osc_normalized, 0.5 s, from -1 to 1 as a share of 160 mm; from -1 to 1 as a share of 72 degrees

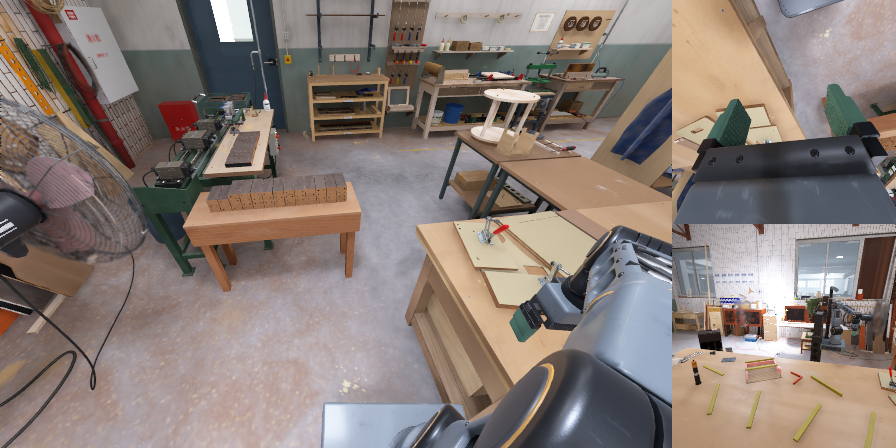R 236 -212 1093, 0 0 -100, 7 100 0, 94. Base. Camera 25 167 1518, 76 1 -65, 1 -100 0

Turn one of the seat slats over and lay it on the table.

[-0.063, -0.060, 0.004, 0.002, 0.002, -0.032, -1.00, 0.000, 0.000, -0.191]
